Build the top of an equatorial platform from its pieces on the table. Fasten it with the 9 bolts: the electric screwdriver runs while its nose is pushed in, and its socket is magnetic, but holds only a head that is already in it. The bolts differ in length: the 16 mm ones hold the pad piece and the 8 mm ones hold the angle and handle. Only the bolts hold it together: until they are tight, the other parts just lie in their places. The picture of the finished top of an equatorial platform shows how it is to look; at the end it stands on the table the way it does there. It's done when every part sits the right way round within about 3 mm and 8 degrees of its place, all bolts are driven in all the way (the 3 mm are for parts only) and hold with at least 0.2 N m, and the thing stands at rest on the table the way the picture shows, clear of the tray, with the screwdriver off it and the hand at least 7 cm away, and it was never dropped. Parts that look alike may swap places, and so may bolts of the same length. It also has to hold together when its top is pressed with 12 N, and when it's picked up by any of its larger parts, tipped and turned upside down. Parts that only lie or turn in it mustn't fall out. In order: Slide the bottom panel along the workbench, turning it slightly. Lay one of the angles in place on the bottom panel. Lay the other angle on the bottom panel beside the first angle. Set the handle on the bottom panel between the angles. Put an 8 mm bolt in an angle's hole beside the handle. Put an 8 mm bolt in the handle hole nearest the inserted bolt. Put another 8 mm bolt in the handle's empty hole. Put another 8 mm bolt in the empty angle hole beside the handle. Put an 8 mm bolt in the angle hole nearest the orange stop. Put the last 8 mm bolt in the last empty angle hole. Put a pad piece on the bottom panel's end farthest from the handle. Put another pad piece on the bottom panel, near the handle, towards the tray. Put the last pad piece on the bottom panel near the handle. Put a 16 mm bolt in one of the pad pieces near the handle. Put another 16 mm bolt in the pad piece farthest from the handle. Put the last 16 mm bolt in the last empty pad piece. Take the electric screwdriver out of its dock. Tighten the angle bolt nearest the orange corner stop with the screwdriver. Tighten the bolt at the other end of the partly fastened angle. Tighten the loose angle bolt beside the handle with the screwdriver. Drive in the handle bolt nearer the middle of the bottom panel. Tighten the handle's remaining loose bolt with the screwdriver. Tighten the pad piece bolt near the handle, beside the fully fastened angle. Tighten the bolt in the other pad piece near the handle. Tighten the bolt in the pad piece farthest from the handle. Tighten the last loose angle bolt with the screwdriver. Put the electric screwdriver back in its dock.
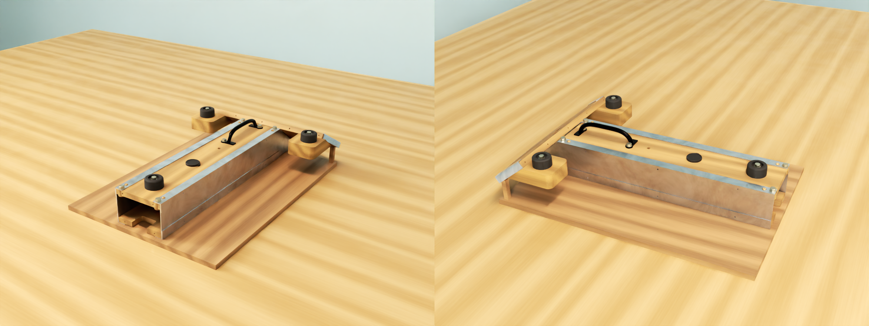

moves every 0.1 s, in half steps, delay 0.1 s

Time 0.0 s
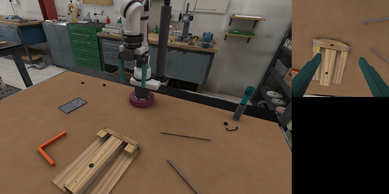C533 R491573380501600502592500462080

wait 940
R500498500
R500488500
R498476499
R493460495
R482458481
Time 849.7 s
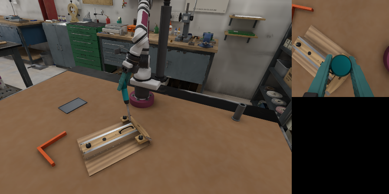C533 R474597413464593492540523589034

R494506498
R495506496500498496500
R497506497500498496500
R500506496
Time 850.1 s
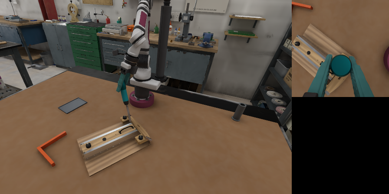C533 R473599412466594492540522589034

R501506498
R503504499
R503502499
R503502497
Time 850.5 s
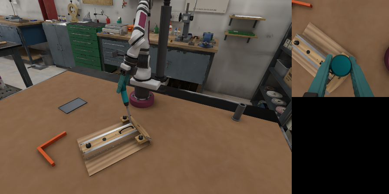C533 R474600412468594492540522589034

hold
hold
hold
R500500500
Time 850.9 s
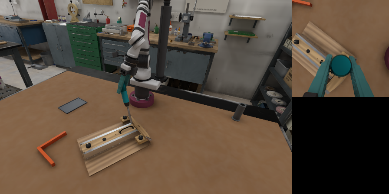C533 R474600412468594492540521589034

hold
hold
R497498501
R494496504
R494494504
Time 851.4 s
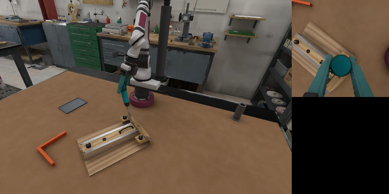C533 R474600412468594492540521589034

hold
R501500498
R502502496
R501504498
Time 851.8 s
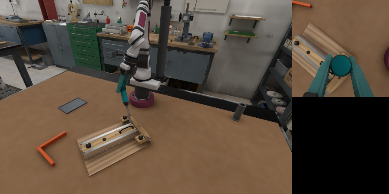C533 R473600412468594492540521589034

R501504498
hold
hold
hold
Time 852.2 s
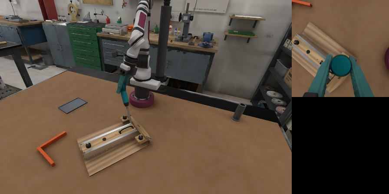C533 R473600412468594492540521589034

hold
hold
hold
R500504500
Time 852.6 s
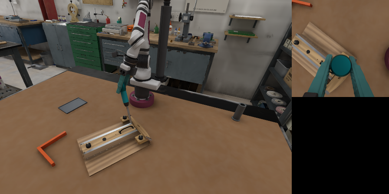C533 R473600412468594492540521589034

R503506499
R503508499
R501508498
hold
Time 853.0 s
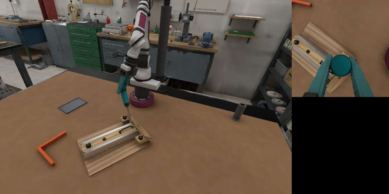C533 R474601411468594491540522589034

hold
hold
hold
R499504502
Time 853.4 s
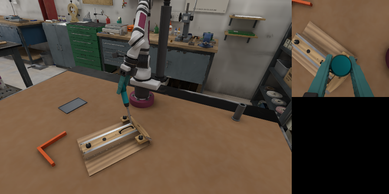C533 R474601411468594491540522589034

R498500504
R498498506
hold
hold
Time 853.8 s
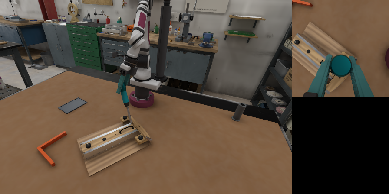C533 R474600412468594491540522589034

hold
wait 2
R499500502
R499496502
R498494504
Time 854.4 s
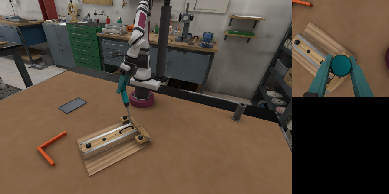C533 R474600412468594491540522589034

R497490503
R502488496504500502500
R508486486508500506500
R516482477515500511500
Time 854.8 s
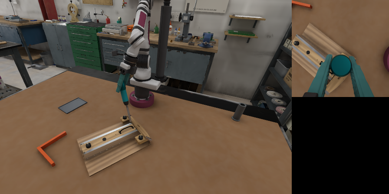C533 R473599412468594492540521589034

R523478466522500516500
R530478460527500518500
R534482456529500519500
R533488457525500517500
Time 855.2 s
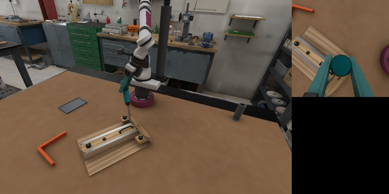C533 R478595406457590507538511592034

R526494463520500515500
R517496475513498510500
R509498484508498506500
R503498493
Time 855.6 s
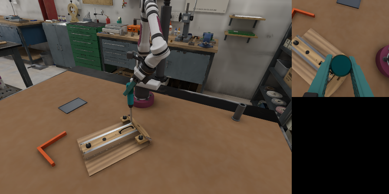C533 R483593399447582521537500593034

hold
hold
hold
hold
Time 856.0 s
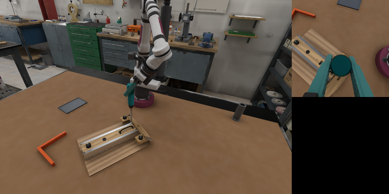C533 R484593398446581522537499593034

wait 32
R497500501
R492502503497500497500
R488502508497500492500
R483504510494500489500
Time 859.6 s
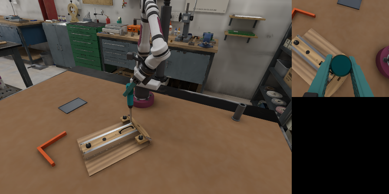C533 R482593398448583521537500593034

R480504511494500489500
R485504509493500491500
R491502505496500494500
R497504503497500497500
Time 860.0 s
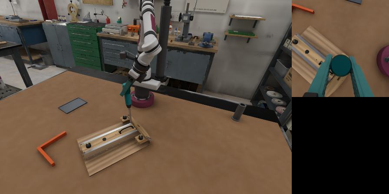C533 R479594400454587517537501593034

R500506500
R501506498
R501504498
R500504500
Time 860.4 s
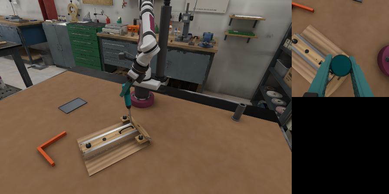C533 R479595400455588517537501593034

R500504500
hold
hold
hold
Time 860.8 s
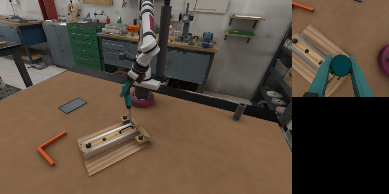C533 R479596400455588517537501593034

hold
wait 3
R500506500
R500508500
R500508500
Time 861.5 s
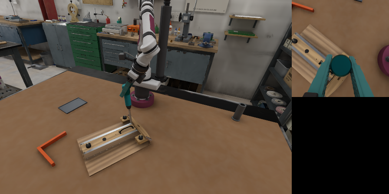C533 R479596400455588517537501593034

R500508500
hold
hold
R500504500500502500500
